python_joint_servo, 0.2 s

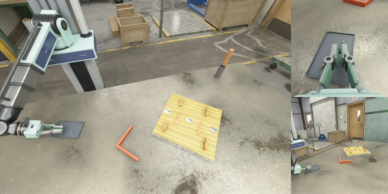R joints 23 70 83 83 66 -97 66, 616 -15 38, 11 93 -34, 99 -12 -1, 6. Torso joints 605. Base. Camera 1030 342 670, -61 16 -77, 26 96 -1
arm.servo_j([0.397, 1.216, 0.083, 0.083, 1.146, -1.693, 1.150])
arm.gripper.move(0.006)
torso.move(0.605)
base.move(0.000, 0.000, 0.000)

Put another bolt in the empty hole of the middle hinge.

arm.servo_j([0.397, 1.275, 0.076, 0.076, 1.155, -1.718, 1.205])
arm.gripper.move(0.004)
